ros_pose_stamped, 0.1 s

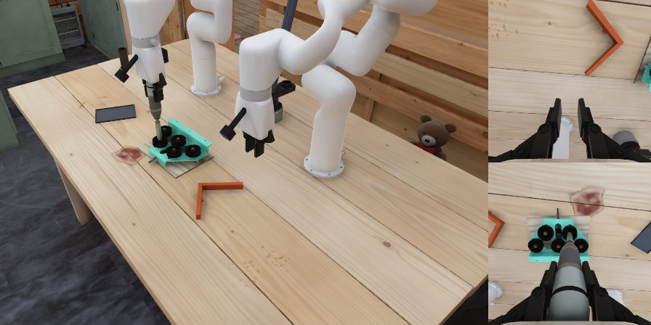R 419 -62 225, 0 0 -100, 10 -100 0, 36. L 329 305 190, -1 0 -100, 9 -100 0, 24. Camera 890 962 810, -49 -61 -62, -78 62 0
right_pose: {position: {x: 0.4189, y: -0.0618, z: 0.2246}, orientation: {x: 0.999, y: 0.049, z: -0.001, w: 0.002}}
right_gripper: {position: 0.0359}
left_pose: {position: {x: 0.3287, y: 0.3053, z: 0.1900}, orientation: {x: 0.999, y: 0.045, z: -0.003, w: 0.000}}
left_gripper: {position: 0.0245}

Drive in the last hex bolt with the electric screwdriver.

right_pose: {position: {x: 0.4193, y: -0.0622, z: 0.2237}, orientation: {x: 0.999, y: 0.049, z: -0.001, w: 0.001}}
right_gripper: {position: 0.0002}
left_pose: {position: {x: 0.3287, y: 0.3052, z: 0.1900}, orientation: {x: 0.999, y: 0.045, z: -0.003, w: 0.001}}
